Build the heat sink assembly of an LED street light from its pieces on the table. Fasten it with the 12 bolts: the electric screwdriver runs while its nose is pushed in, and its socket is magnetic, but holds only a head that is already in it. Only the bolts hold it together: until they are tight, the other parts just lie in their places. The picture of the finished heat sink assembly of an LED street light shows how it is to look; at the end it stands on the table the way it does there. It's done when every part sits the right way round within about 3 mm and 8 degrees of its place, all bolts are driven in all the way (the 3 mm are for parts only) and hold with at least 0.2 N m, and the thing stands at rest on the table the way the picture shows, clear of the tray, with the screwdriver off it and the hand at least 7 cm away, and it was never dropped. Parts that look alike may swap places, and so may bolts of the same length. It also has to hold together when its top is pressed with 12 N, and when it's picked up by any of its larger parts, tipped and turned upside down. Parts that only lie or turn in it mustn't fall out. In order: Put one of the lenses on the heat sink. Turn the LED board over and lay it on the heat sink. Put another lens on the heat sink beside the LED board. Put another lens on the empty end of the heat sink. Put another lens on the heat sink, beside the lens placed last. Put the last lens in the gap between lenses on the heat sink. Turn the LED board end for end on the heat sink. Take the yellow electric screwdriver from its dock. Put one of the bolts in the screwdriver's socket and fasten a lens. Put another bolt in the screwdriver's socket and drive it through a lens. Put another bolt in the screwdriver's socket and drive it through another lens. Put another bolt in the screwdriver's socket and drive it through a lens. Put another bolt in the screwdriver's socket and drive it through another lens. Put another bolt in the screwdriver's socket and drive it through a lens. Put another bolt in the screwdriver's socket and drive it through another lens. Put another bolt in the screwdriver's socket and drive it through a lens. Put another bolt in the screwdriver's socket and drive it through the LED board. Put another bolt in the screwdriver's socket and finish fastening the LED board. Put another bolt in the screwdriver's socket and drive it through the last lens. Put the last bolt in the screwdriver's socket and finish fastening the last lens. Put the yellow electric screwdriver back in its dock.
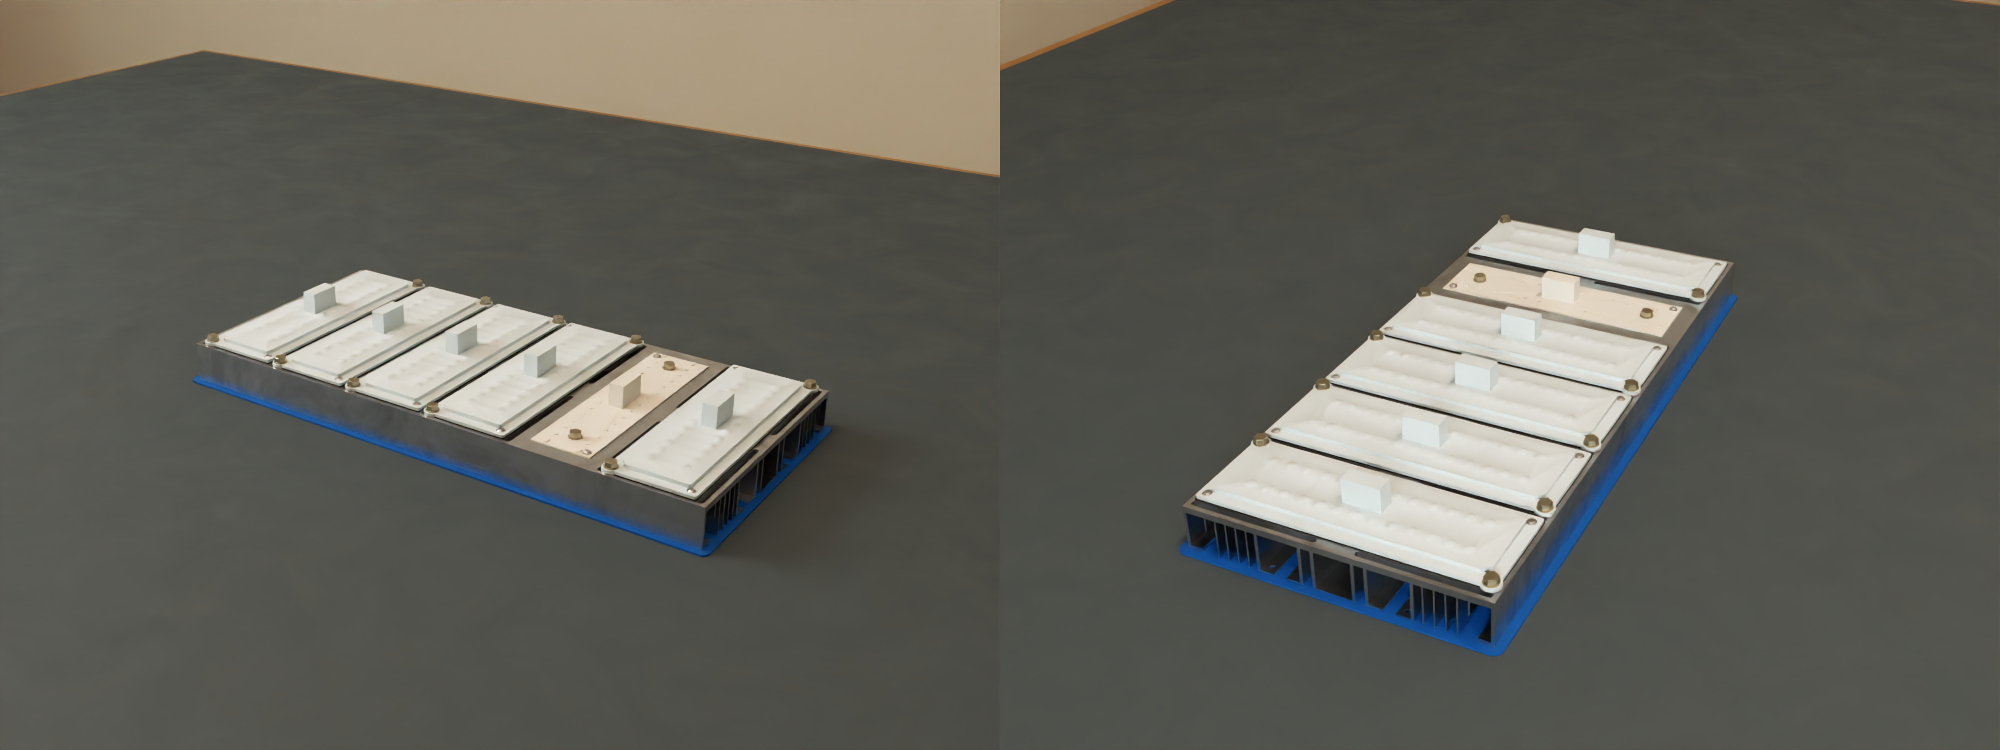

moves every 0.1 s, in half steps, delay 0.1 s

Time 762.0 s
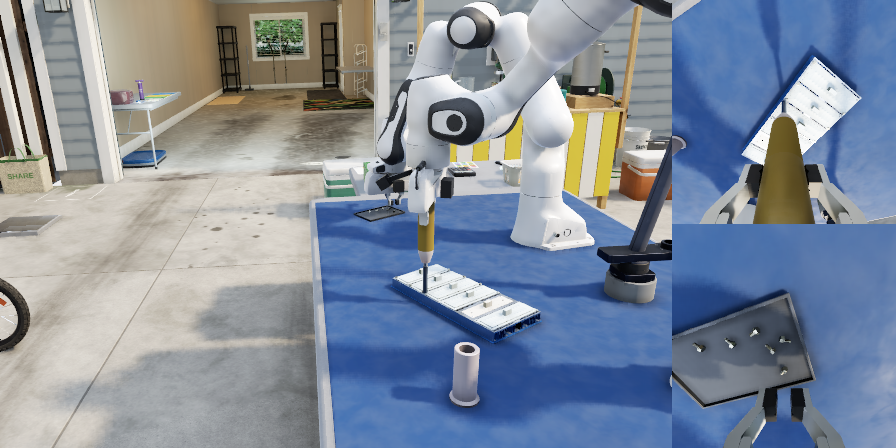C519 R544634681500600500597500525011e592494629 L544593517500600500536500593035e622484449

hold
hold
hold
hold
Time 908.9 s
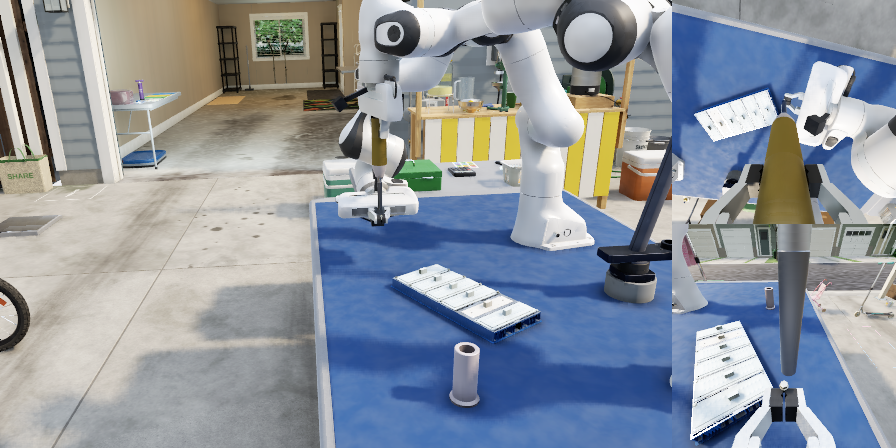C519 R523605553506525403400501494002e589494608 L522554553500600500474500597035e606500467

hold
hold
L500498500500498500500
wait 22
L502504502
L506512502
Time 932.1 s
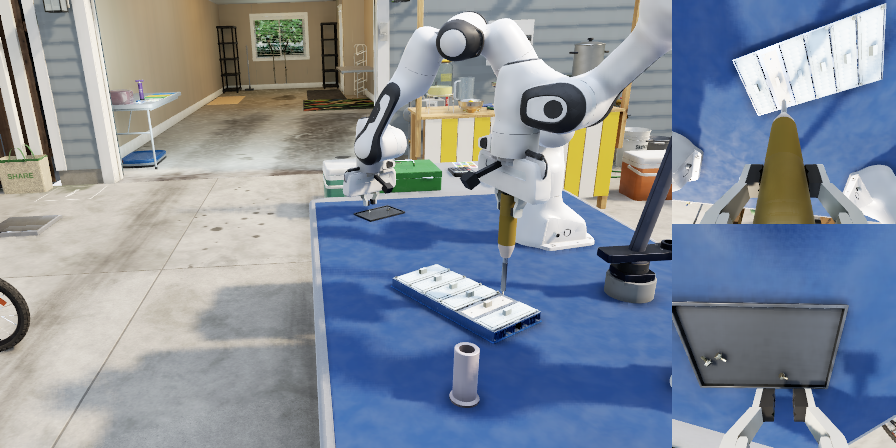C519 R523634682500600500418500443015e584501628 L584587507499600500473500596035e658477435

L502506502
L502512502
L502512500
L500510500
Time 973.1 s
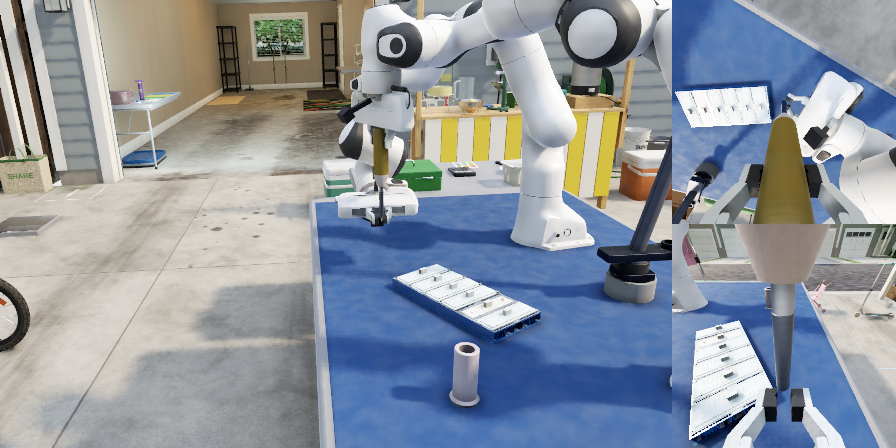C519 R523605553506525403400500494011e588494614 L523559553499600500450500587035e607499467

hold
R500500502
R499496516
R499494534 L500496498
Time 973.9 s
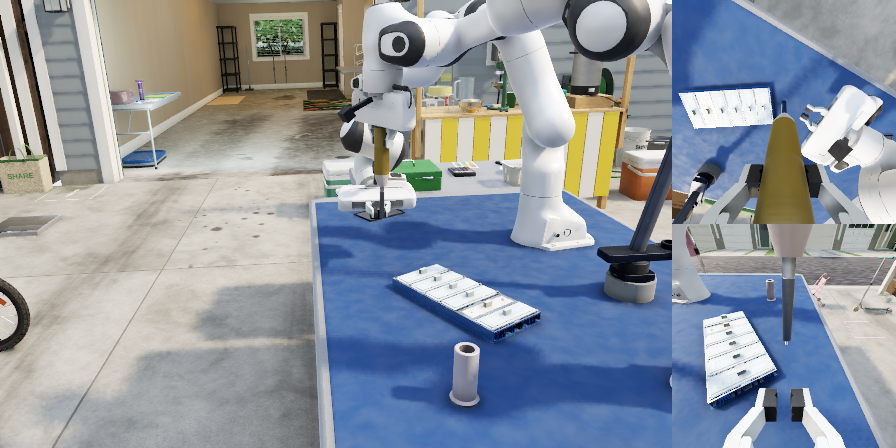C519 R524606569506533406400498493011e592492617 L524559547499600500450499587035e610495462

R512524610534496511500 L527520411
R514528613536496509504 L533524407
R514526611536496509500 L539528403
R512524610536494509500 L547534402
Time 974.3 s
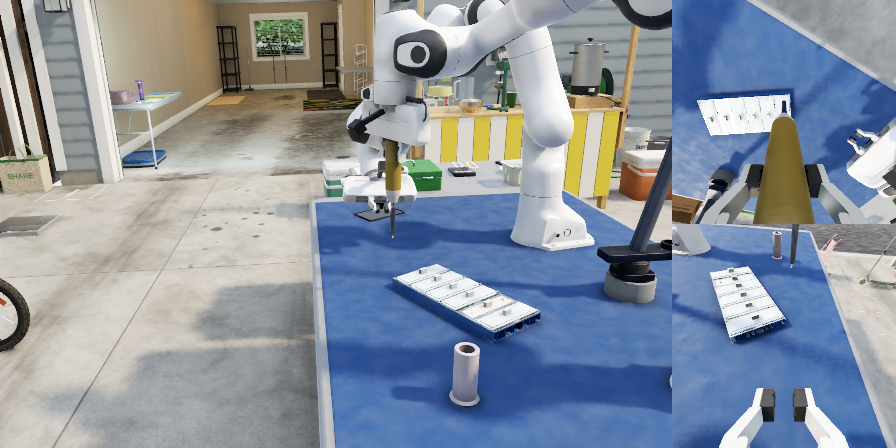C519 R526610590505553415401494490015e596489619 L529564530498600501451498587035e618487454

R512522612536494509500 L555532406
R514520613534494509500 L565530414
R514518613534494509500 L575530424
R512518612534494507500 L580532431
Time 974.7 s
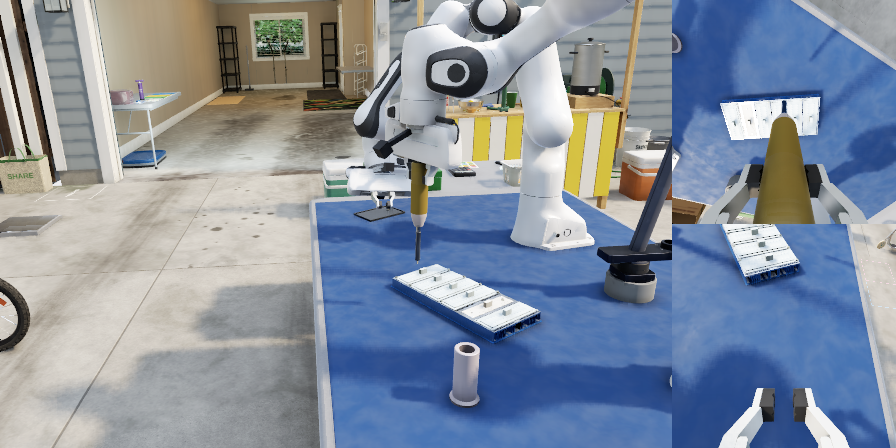C519 R530615614504572431402490484015e600487621 L542571510498600501450498587035e632480445

R512516614532496507500 L586532439
R514518615532494507500 L588534445
R516524613534494507500 L571540456
R514528611536494507500 L549546466
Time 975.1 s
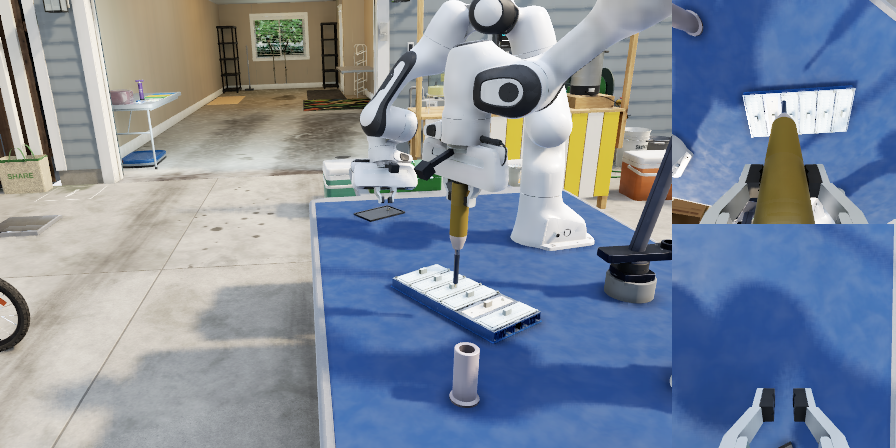C519 R533619638503586449403490477015e602487624 L560579497498600501450498587035e648477438

R512530612536492505500 L527540481
R508530610536492505500 L510528494
R510534610538492505500 L502512500
R510536606538492505500 L500502500
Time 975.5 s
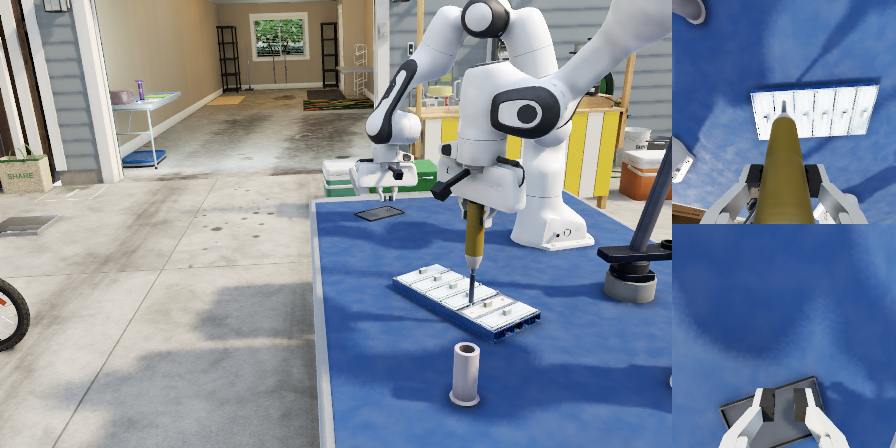C519 R536625662501596472405493470015e600489628 L565587494499600500450499587035e651477437

R511534600534492505500
R511530590528494503500e468526511
R508524566522496503500
R503520538516498503500
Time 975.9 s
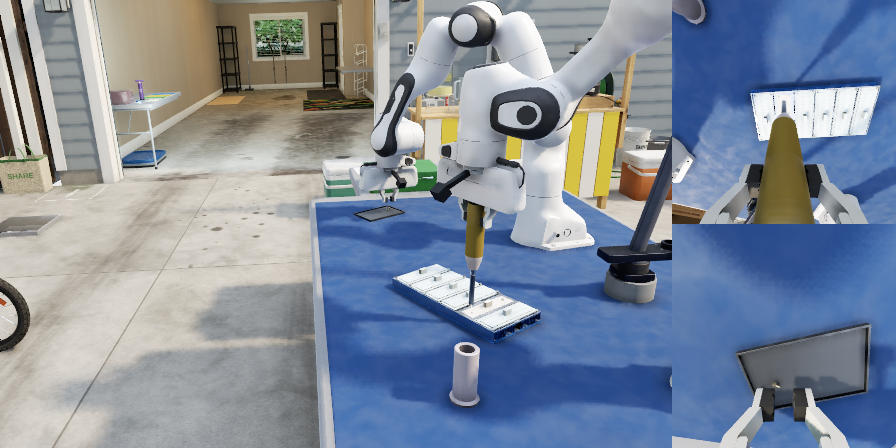C519 R539632682500600493407498464015e594493631 L564587494499600500450499587035e651477437

R499512518510498500500
hold
hold
hold
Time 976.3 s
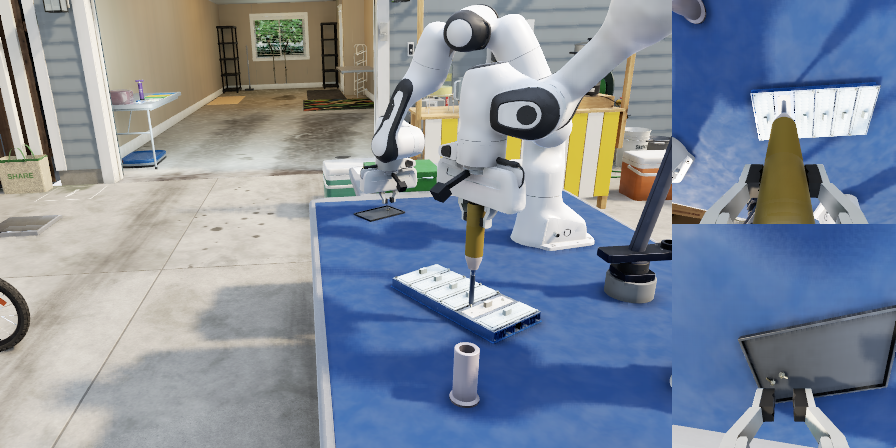C519 R539634686500600499407500463015e591496632 L564587494499600500450499587035e651477437

hold
hold
hold
hold
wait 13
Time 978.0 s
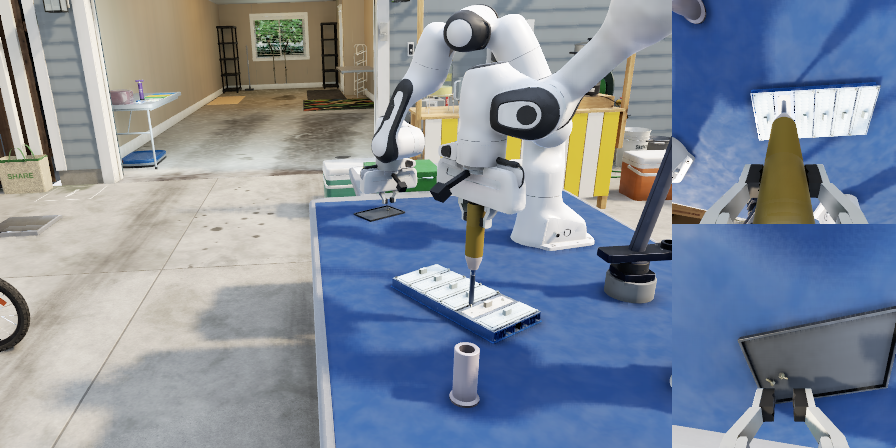C519 R539634686500600499407500463015e591496632 L564587494499600500450499587035e651477437

hold
hold
hold
hold
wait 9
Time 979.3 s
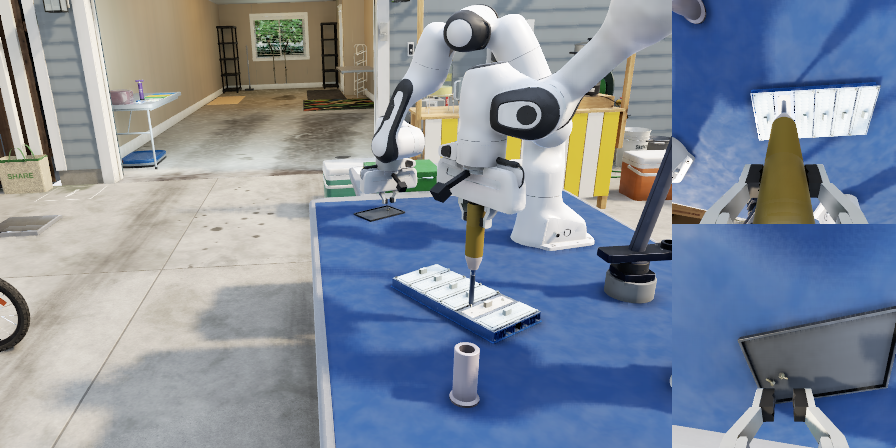C519 R539634686500600499407500463015e591496632 L564587494499600500450499587035e651477437

hold
hold
hold
hold
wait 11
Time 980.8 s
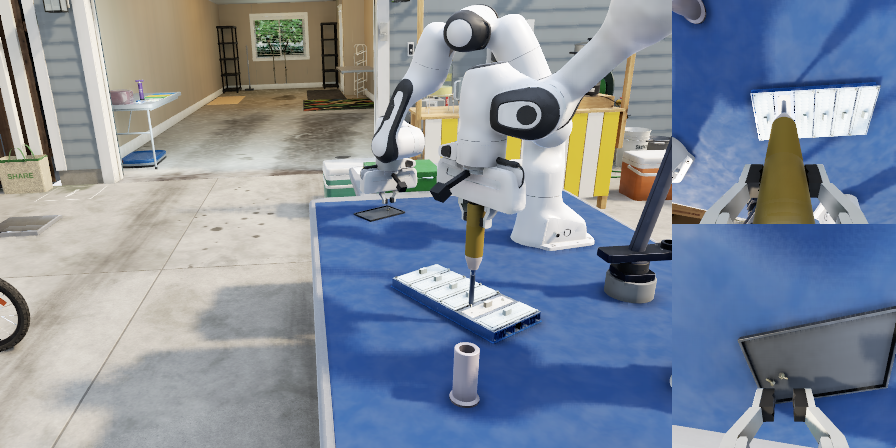C519 R539634686500600499407500463015e591496632 L564587494499600500450499587035e651477437

hold
hold
hold
hold
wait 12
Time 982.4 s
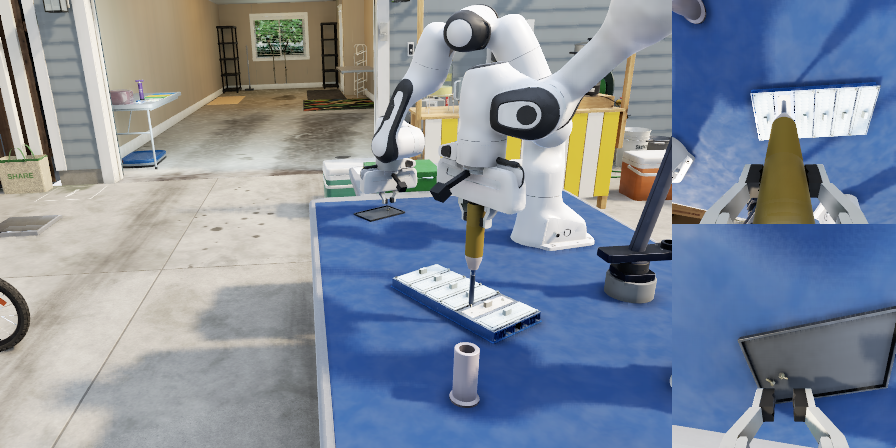C519 R539634686500600499407500463015e591496632 L564587494499600500450499587035e651477437

hold
hold
hold
hold
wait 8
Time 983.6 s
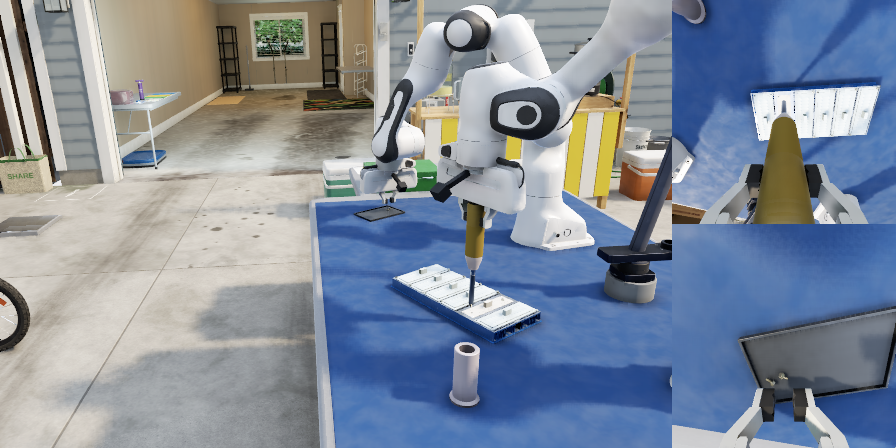C519 R539634686500600499407500463015e591496632 L564587494499600500450499587035e651477437

hold
hold
hold
hold
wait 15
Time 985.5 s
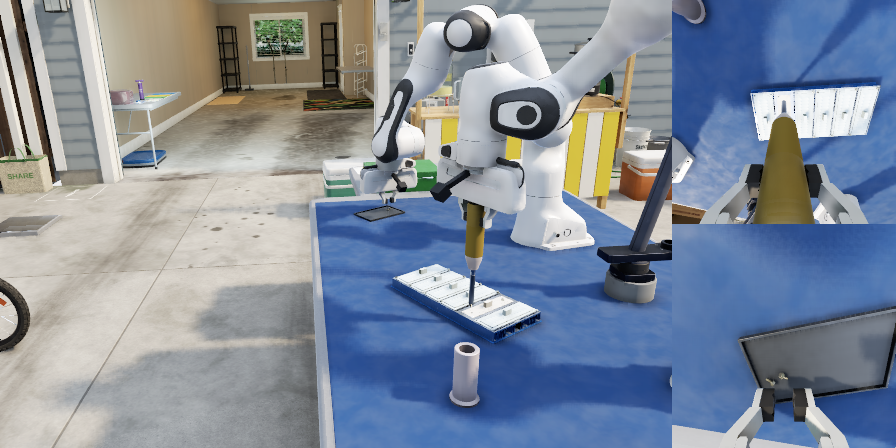C519 R539634686500600499407500463015e591496632 L564587494499600500450499587035e651477437

L502504502
L504510502
L504514502
L502512502
L502508500
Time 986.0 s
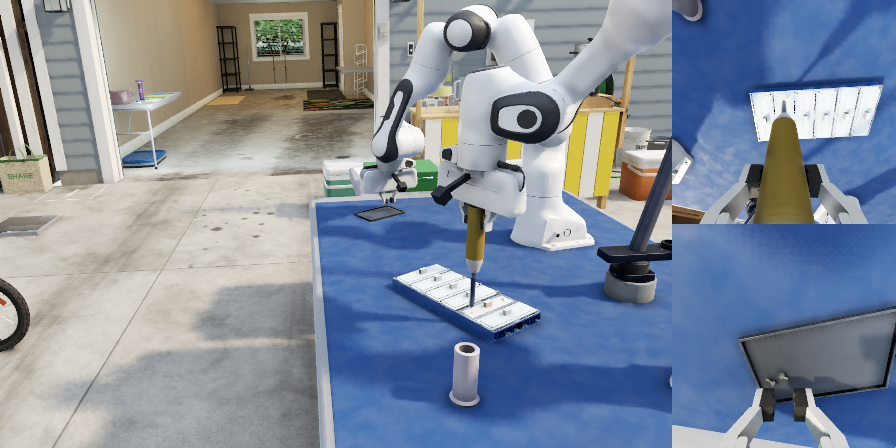C519 R539634686500600499407500463015e591496632 L565589494499600500450499587035e650477437

L500506500
L500504500
L500504500
hold
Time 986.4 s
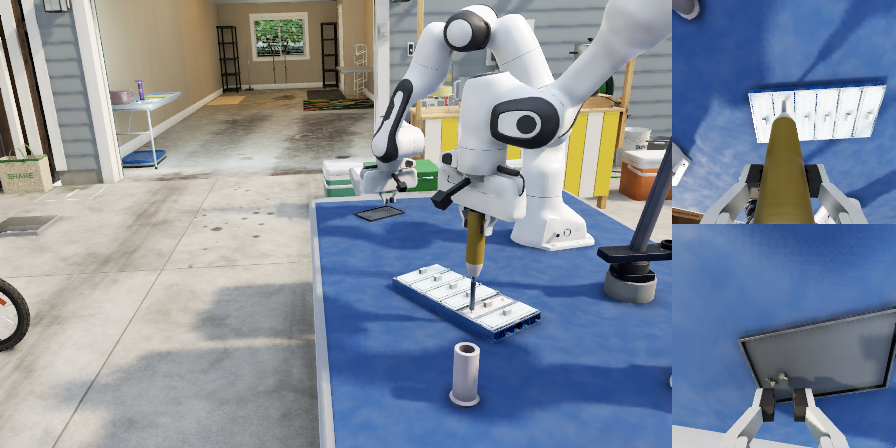C519 R539634686500600499407500463015e591496632 L565591494499600500450499587035e648477438

hold
hold
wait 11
R500508500 L500502498
R502520500 L500506498
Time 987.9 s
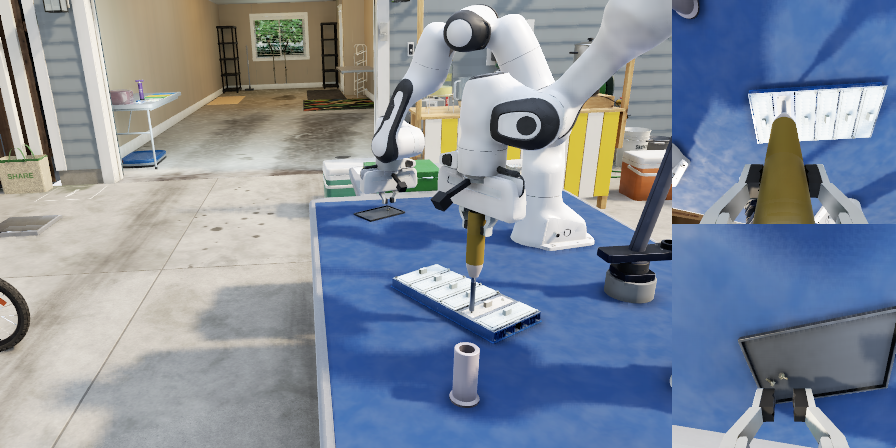C519 R539634686500600499407500463015e591496632 L565592494499600500450499587035e648477438

R502528500 L500512498
R500524500 L500516500
R500518498 L502516500
R500512500
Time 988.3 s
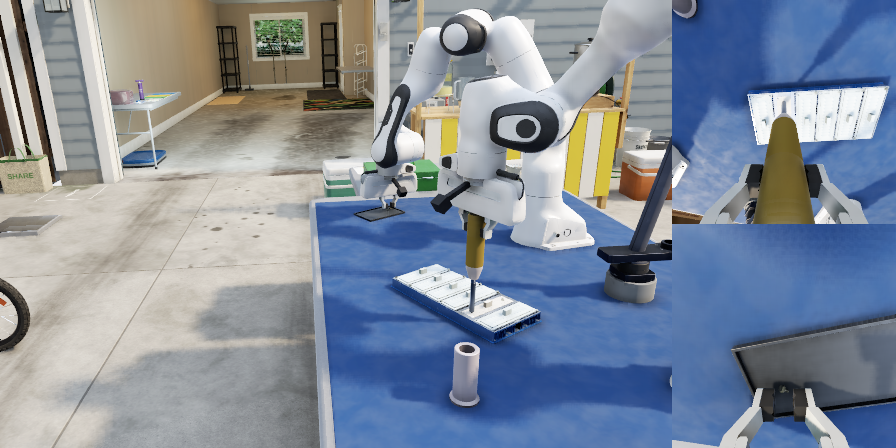C519 R539639685500600499407500463015e588499634 L565593494499600500450499587035e647477439

R500510502 L502512498
R500508502 L500512498
R500506500
hold
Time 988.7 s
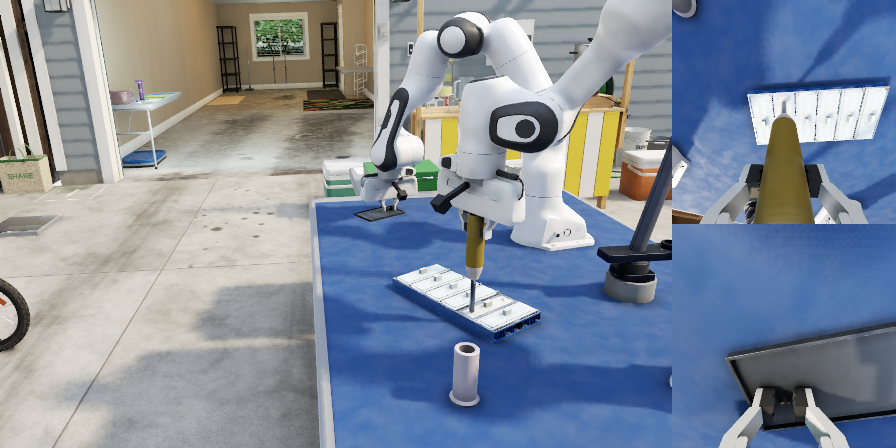C519 R539641686500600499407500463015e587500635 L565593494499600500450500587035e647477439

hold
R500500500500500500497
L502512500
hold
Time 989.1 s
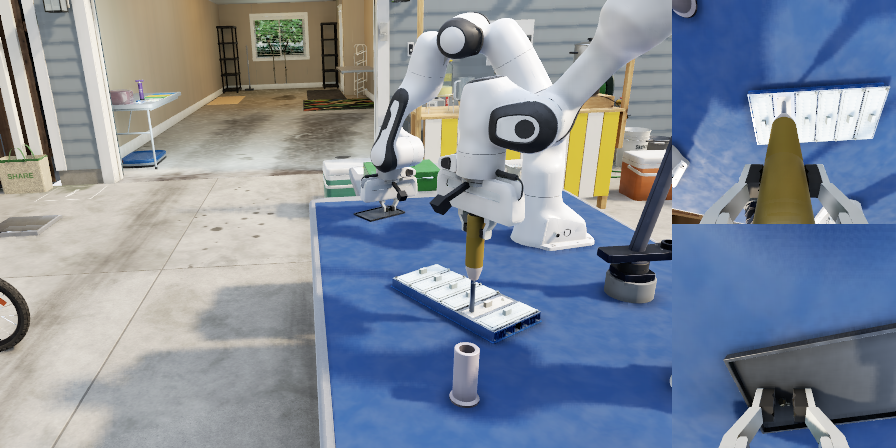C519 R539641686500600499407500463015e587500635 L565593494500600500450500587035e647477439

R500500500500500500497
hold
R500500500500500500497
hold
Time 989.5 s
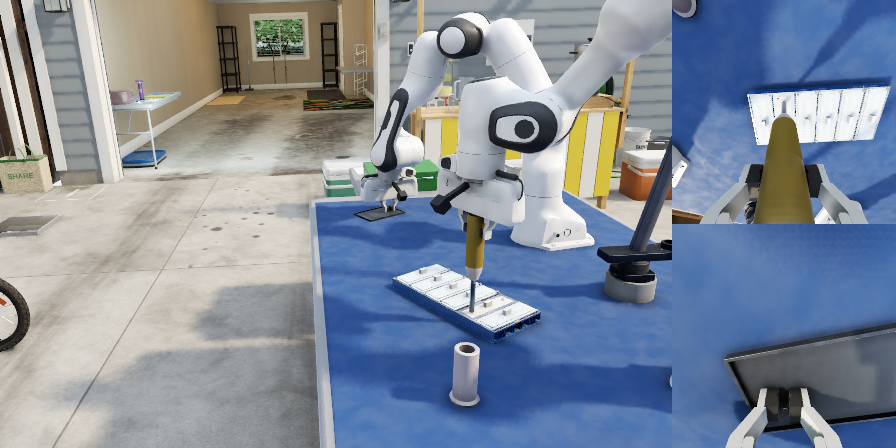C519 R539641686500600499407500463008e587500635 L565593494499600500450500587035e647477439

hold
hold
hold
R500500500500500500507
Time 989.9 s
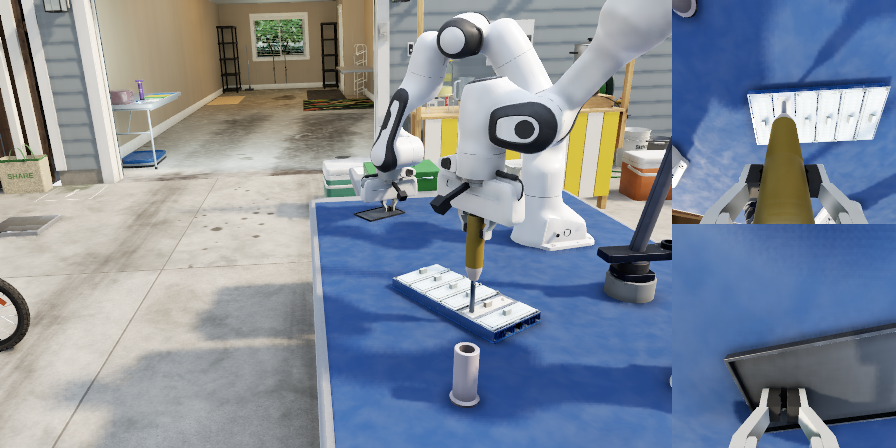C519 R539641686500600499407500463005e587500635 L565593494499600500450500587035e647477439

L502510498
hold
hold
hold
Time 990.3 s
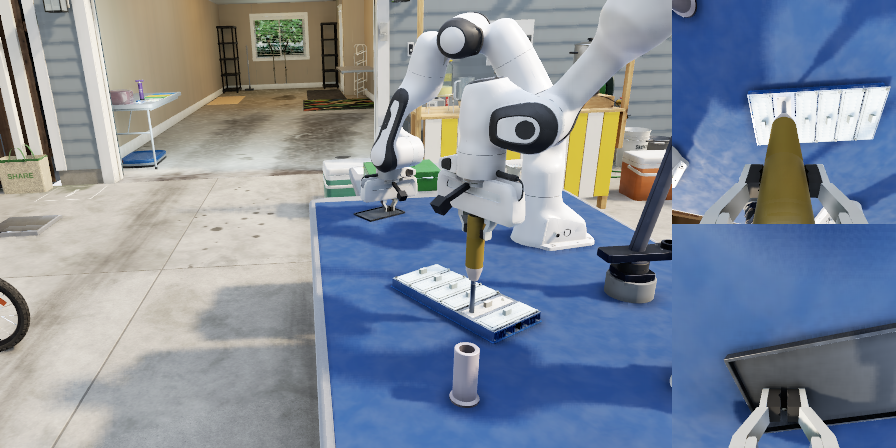C519 R539641686500600499407500463005e587500635 L565593494499600500450499587035e647477439

hold
hold
L500510500
L500512500
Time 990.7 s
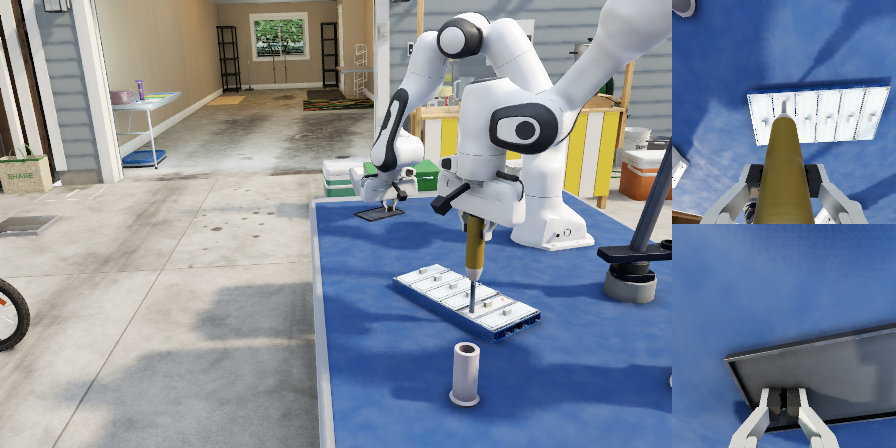C519 R539641686500600499407500463005e587500635 L565593494499600500450499587035e647477439

hold
hold
hold
L502512498
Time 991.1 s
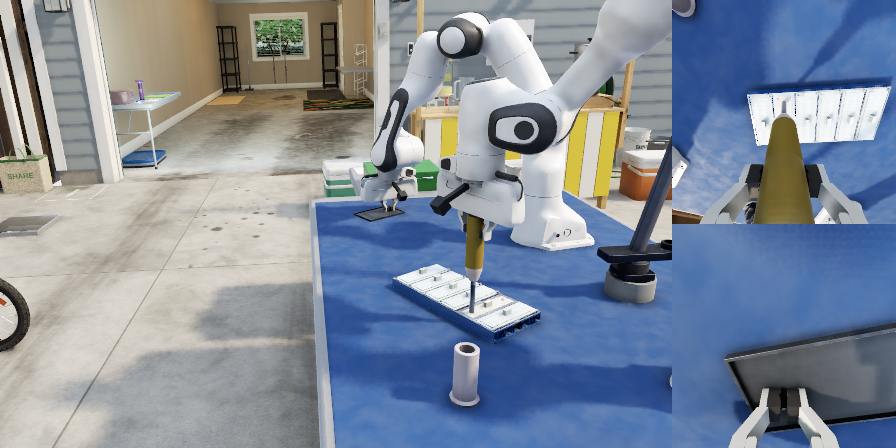C519 R539641686500600499407500463005e587500635 L565594494500600500450500587035e646477439

hold
hold
hold
hold
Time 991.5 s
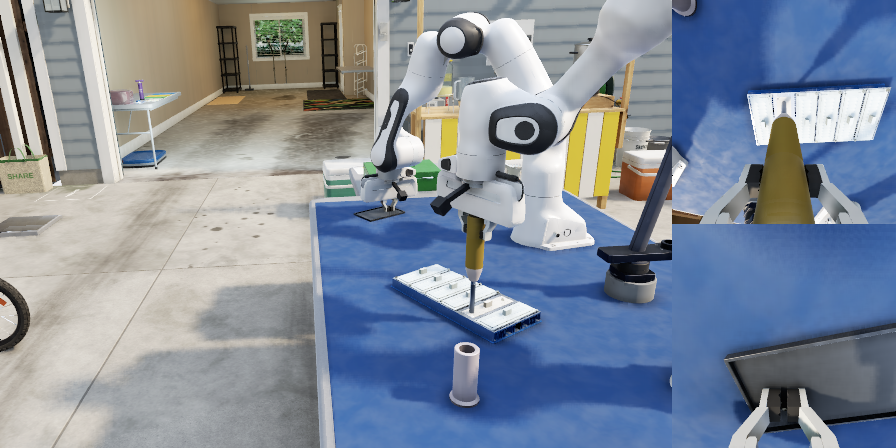C519 R539641686500600499407500463005e587500635 L565594494499600500450500587035e646477439

hold
hold
hold
hold
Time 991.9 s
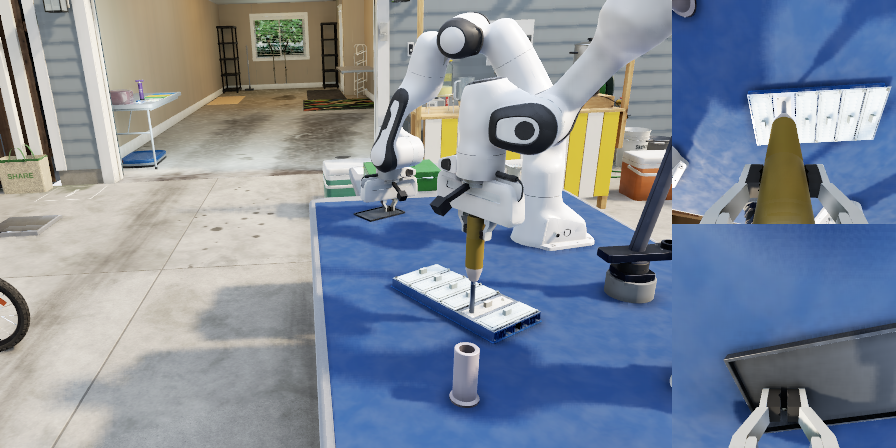C519 R539641686500600499407500463005e587500635 L565594494499600500450500587035e646477439

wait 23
R498500500 L502510498
R496498496 L502496498
R492498494 L500480500
R490498494 L500458500
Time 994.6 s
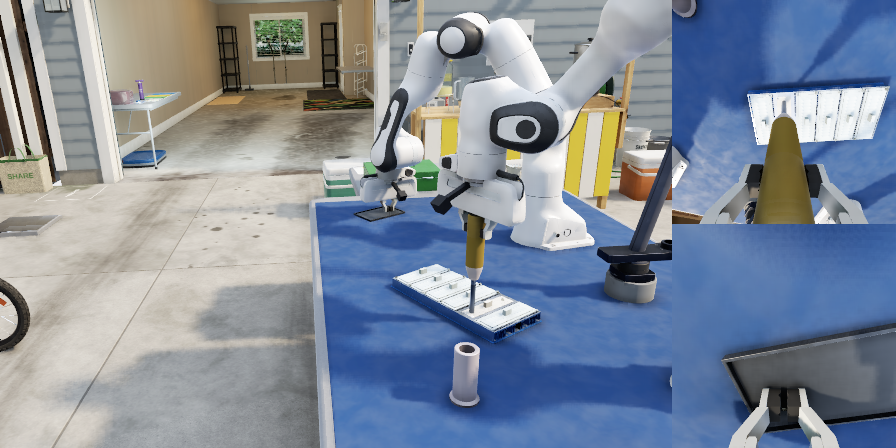C519 R539641685500600499407500463005e587500635 L565592494499600500450499587035e647477439

R490500496 L496438506
R494500498 L477430527
L456438549
L440446564
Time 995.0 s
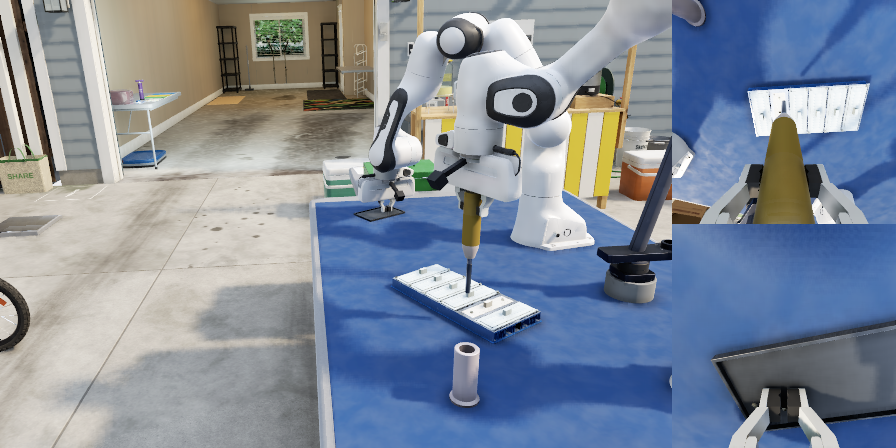C519 R537641684500600499407500463005e586500634 L562581498499600500450499587035e651477437

L434450570
L432454572
L432456570500500502500
L432458570
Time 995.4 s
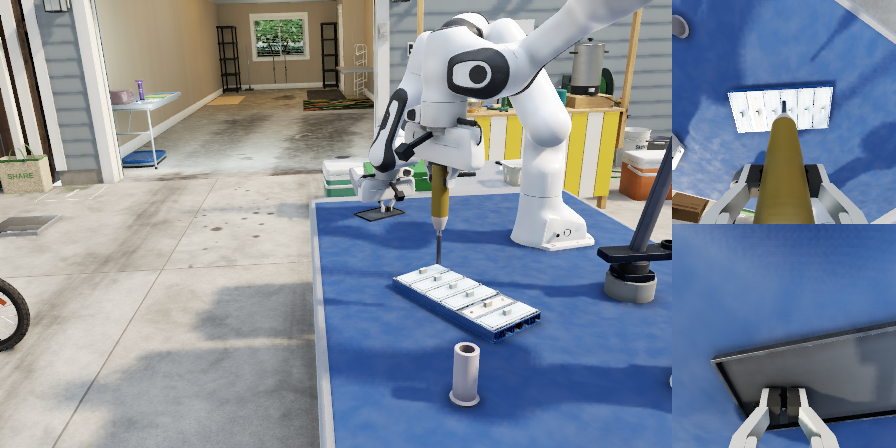C519 R537641684500600499407500463005e586500634 L546570514499600499450500587035e636479444

L432458572
L432458572
L434458570
L442460566
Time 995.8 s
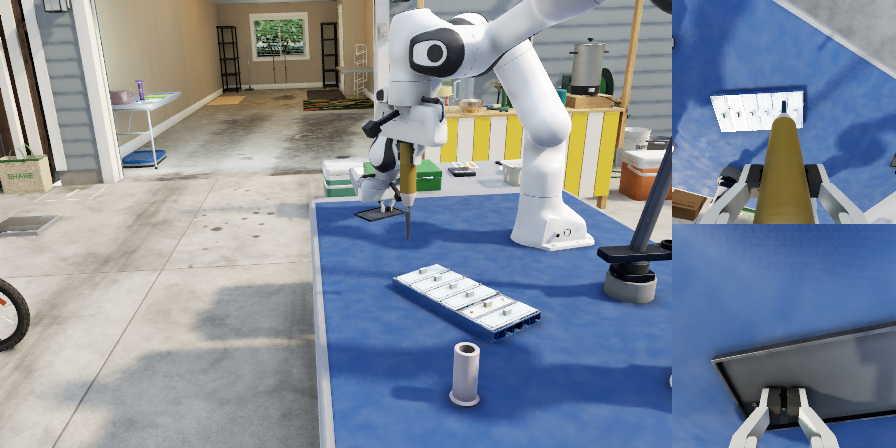C519 R537641684500600499407500463005e586500634 L532561529499600499450501587035e621485452

L450466558
L463474543
L477484527
L492492514
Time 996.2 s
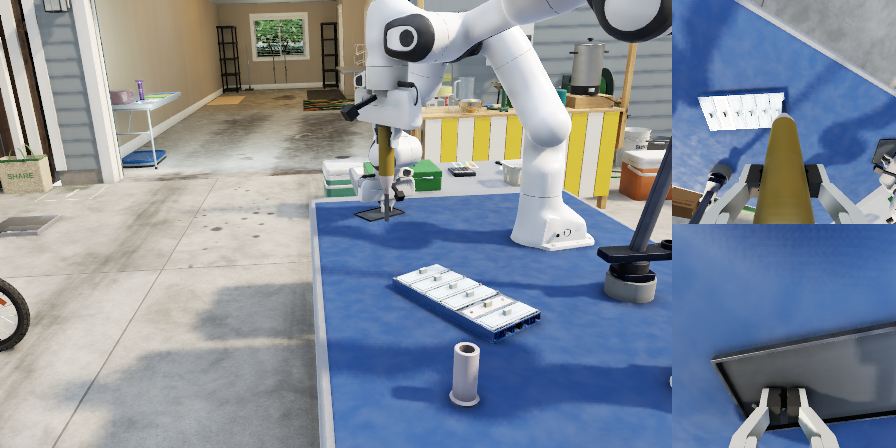C519 R537641684500600499407500463005e586500634 L524556539499600499450500587035e613490457

hold
L500498500
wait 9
R500500500500500500515
R500500500500500500510
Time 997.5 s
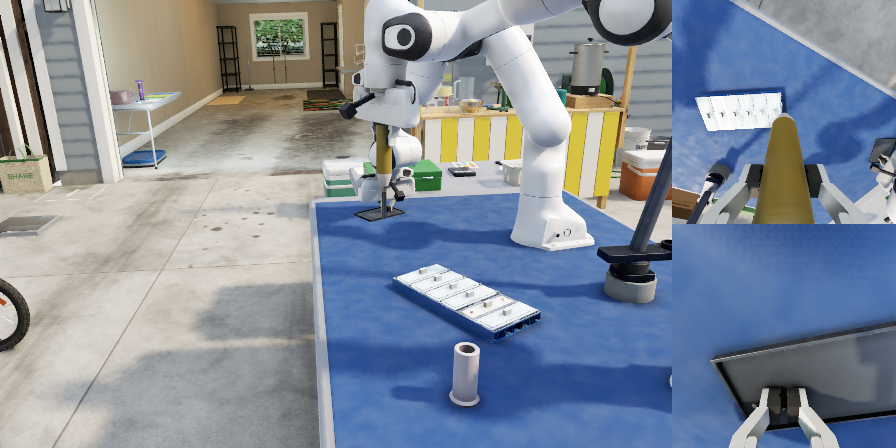C519 R537641684500600499407500463005e586500634 L524555540499600500450500587035e612491458

hold
hold
hold
hold
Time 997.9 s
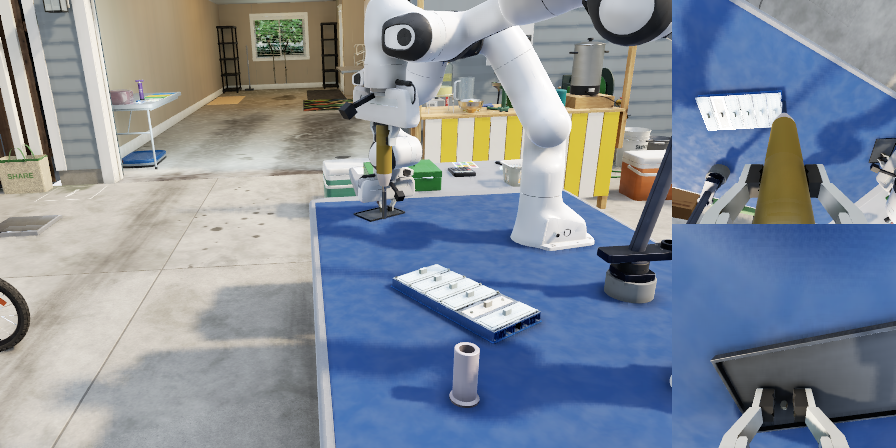C519 R537641684500600499407500463015e586501634 L524555540499600500450500587035e612491458

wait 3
R500488498
R500474498500498500497
R494462510500482500500
R489464522500466500500
R487476524500468500497
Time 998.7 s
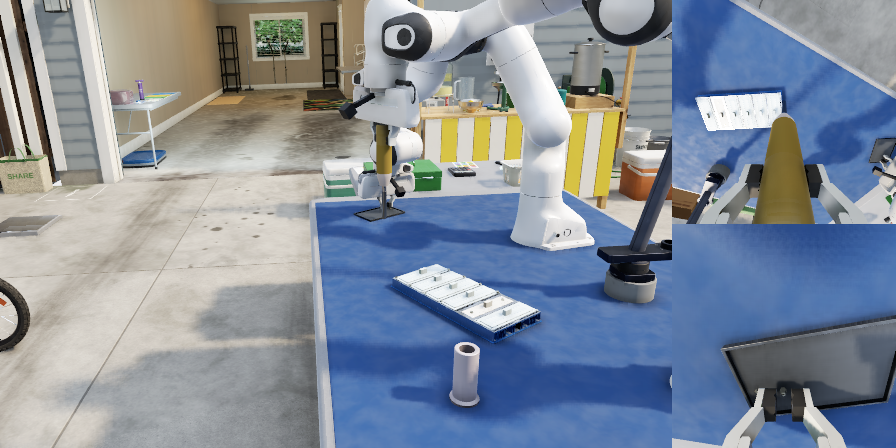C519 R537636685500600500409500458012e589498633 L524555540499600500450500587035e612491458

R491496516500480500500
R496504508500492500500
R498502504500498500500
hold
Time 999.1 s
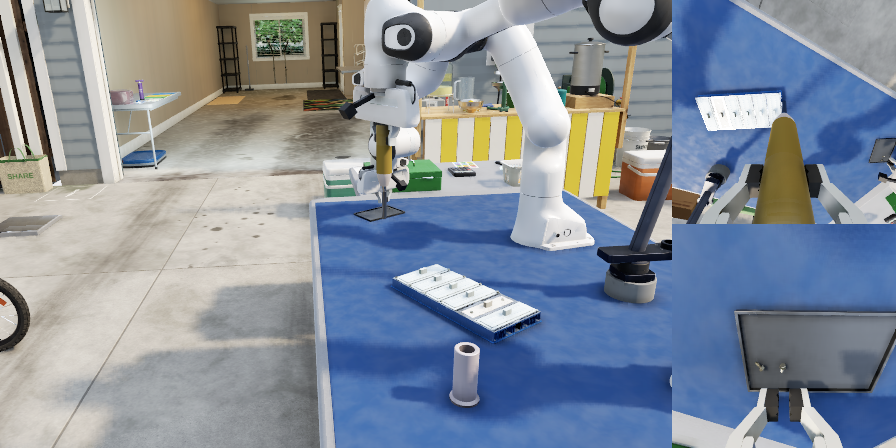C519 R535634688500600500418500443008e590497635 L524555540499600500450500587035e612491458

hold
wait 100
R500502500500504500500
R500508504500512500500
R500516506500518500500
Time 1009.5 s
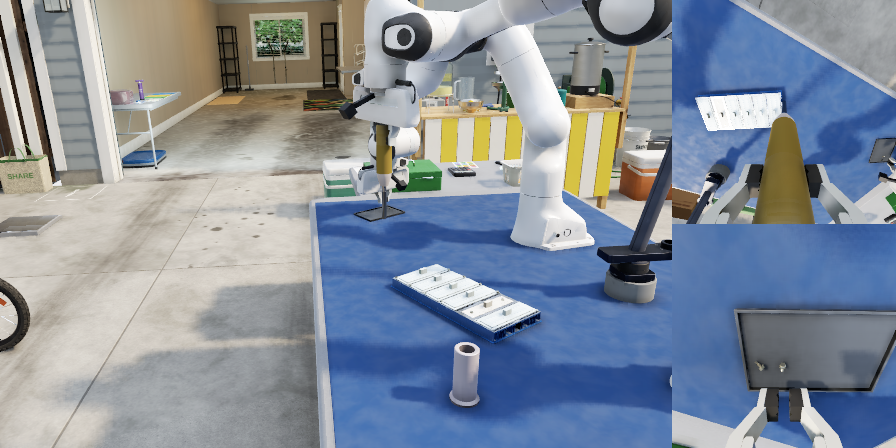C519 R535634689500600500417500445008e589498635 L524555540499600500450500587035e612491458

R500520506500518500500
R500520504500514500500
R500516502
R500514500
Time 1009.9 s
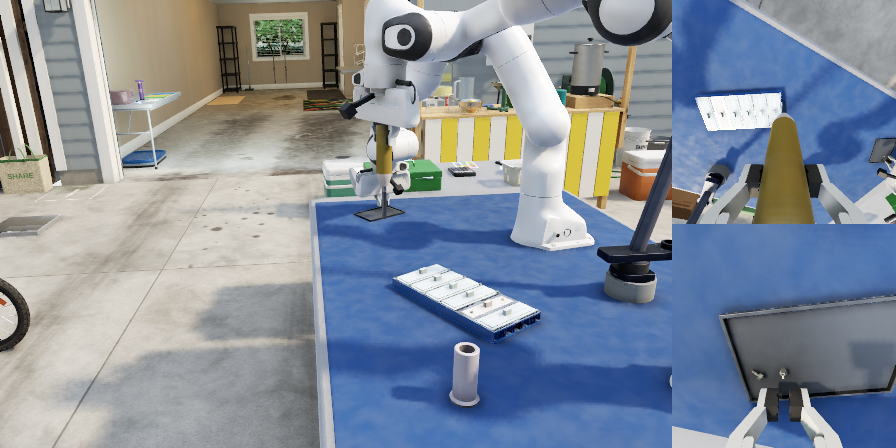C519 R535638690500600500411500454008e587500636 L524555540499600500450500587035e612491458

R498510500
R500510500
R500506500e494504496
hold
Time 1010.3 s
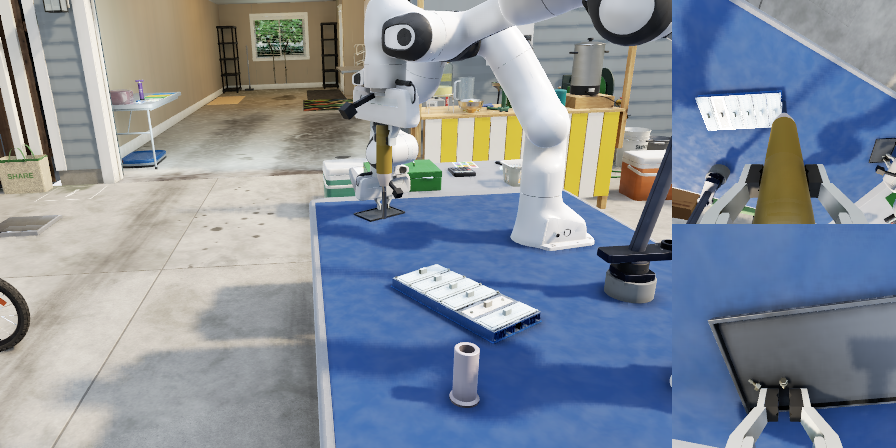C519 R535640690500600499411500455008e586502637 L524555540499600500450500587035e612491458

hold
R500500502
R500500502500500500497
hold
R500500500
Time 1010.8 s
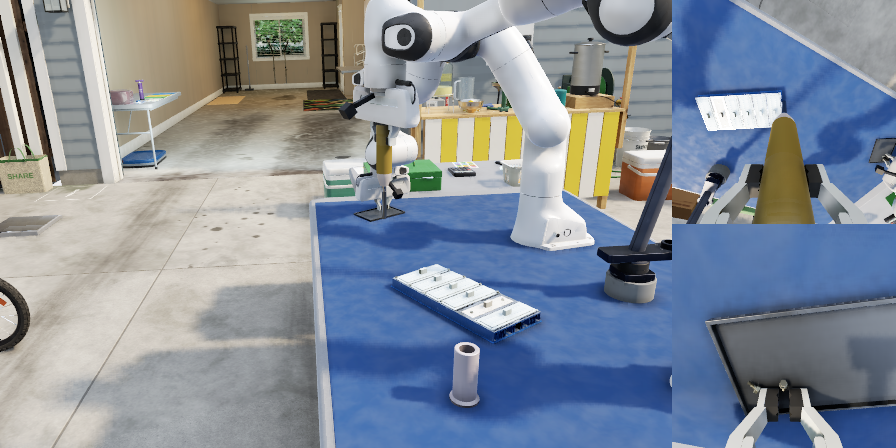C519 R535641690500600499411500455008e585502636 L524555540499600500450500587035e612491458

hold
R500500500500500500497
hold
hold
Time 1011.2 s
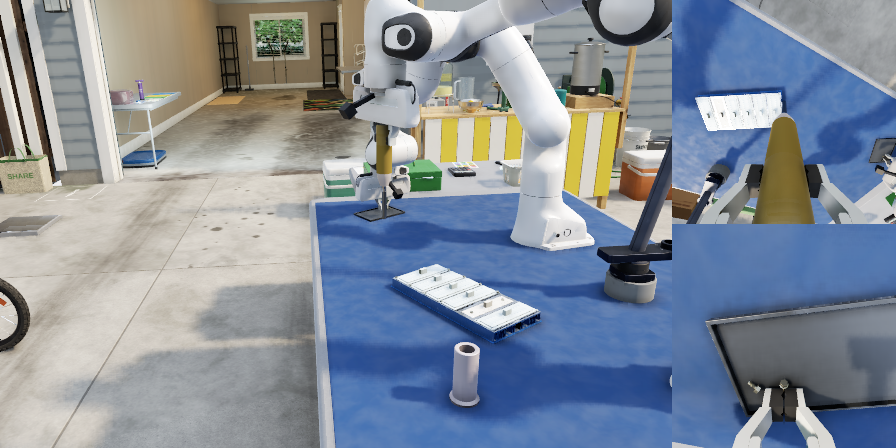C519 R535641690500600499411500455001e585502636 L524555540499600500450500587035e612491458

R500500500500500500507
hold
hold
hold
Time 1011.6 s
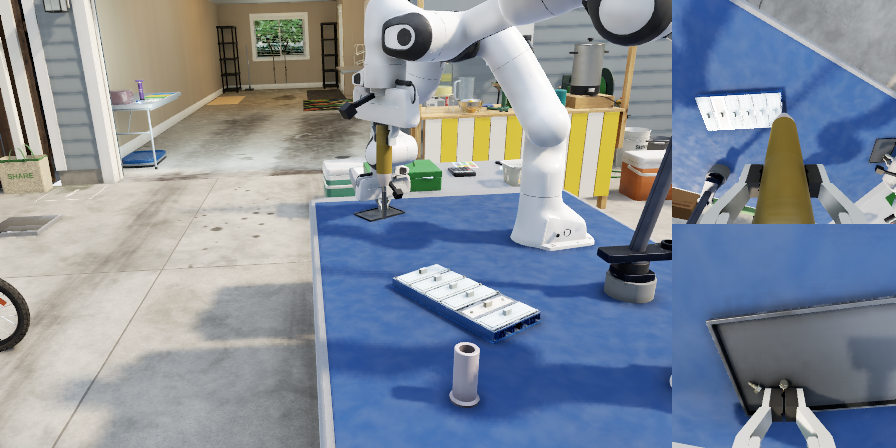C519 R535641690500600499411500455002e585502636 L524555540499600500450500587035e612491458

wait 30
R500494500
R500480500
R500460502
R500438502494502500500
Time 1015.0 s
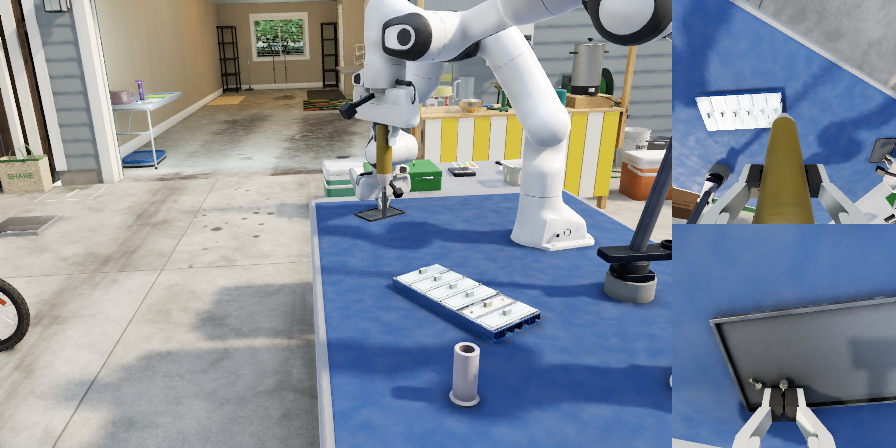C519 R535639690500600500411500455002e586501636 L524555540499600500450500587035e612491458

R498422492484506499500
R499408474474508497500
R500410450466510495500
R497428422466508495500
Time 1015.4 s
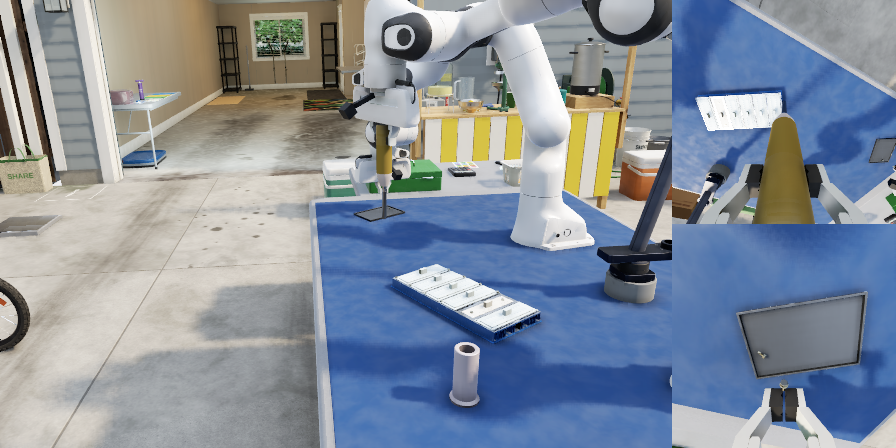C519 R535624688500599490409496458002e596493633 L524555540499600500450500587035e612491458

R493448402470508495500
R492460390470508495500
R492464390470508493500
R492470388468506493500
